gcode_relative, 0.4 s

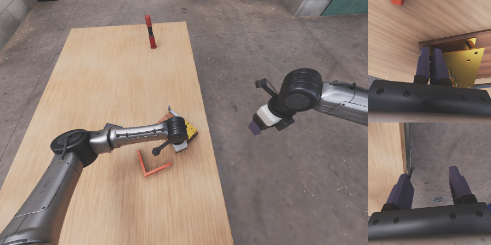R 451 -251 276, 0 0 -100, 46 -89 0, 60. L 442 41 57, -2 3 -100, 89 46 0, 6. Base. Head 2 62. Camera 224 2 703, 47 2 -88, 3 -100 0

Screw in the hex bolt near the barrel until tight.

T2 G91 G1 X7.9 Y-0.2 Z-0.2 A0.2 B0.0 C-45.2 S5.8
